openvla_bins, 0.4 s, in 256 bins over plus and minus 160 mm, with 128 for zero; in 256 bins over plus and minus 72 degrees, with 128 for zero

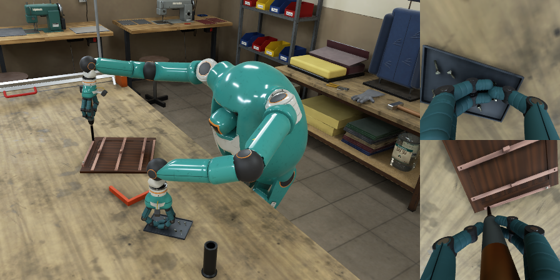R -543 -115 1745, -8 90 43, -22 40 -89, 18, tips 0 -18 143, 12 16 144, -12 20 145. L -177 300 1319, -5 88 47, -100 -4 -3, 0, tips 0 6 128, 12 -4 129, -12 -4 129. Base. Camera 890, 5 -88 -47

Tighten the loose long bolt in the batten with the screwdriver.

128 128 128 128 128 128 7 128 128 128 128 128 128 128 128 128 128 118 122 128 128 128 0 128 129 129 128 127 128 128 127 129 128 128 128
